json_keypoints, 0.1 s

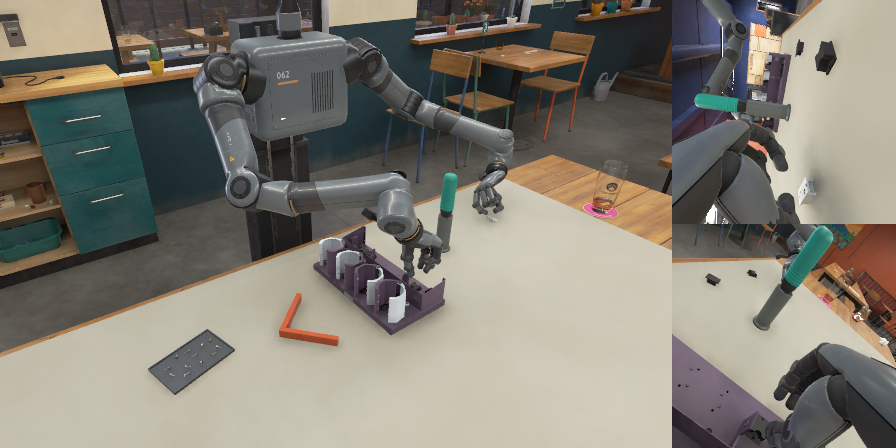R 558 40 79, 0 0 -100, -7 100 0, 23, tips 17 27 123, 25 66 125, 6 66 125, -13 40 67. L 427 472 29, 68 -21 -70, 3 97 -25, 13, tips 17 -26 108, 26 -67 109, 6 -44 75, -13 -40 67. Base. Camera 1192 -603 731, -72 47 -51, 55 84 -1
{"right": {"points": [557.3, 40.3, 198.7, 559.1, 18.4, 78.8, 556.1, 61.3, 78.7], "thumb": [17.3, 26.7, 123.4], "index": [25.3, 66.4, 124.6], "middle": [5.6, 66.1, 124.5], "ring": [-13.1, 40.3, 66.9]}, "left": {"points": [345.2, 497.0, 113.6, 427.4, 487.9, 25.2, 426.4, 456.4, 33.4], "thumb": [17.5, -26.3, 107.7], "index": [25.7, -66.5, 109.0], "middle": [5.6, -44.1, 75.1], "ring": [-13.1, -40.1, 66.6]}, "base": [0.0, 0.0, 0.000]}

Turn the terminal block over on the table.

{"right": {"points": [557.5, 40.2, 198.8, 559.3, 18.2, 78.9, 556.3, 61.3, 78.7], "thumb": [17.2, 26.9, 123.4], "index": [24.9, 66.9, 125.0], "middle": [5.6, 66.2, 124.5], "ring": [-13.3, 41.0, 66.7]}, "left": {"points": [345.4, 498.5, 110.4, 427.7, 489.5, 22.0, 426.6, 457.9, 30.3], "thumb": [17.5, -26.1, 107.8], "index": [25.5, -66.5, 108.7], "middle": [5.6, -44.1, 75.2], "ring": [-13.1, -40.2, 66.4]}}
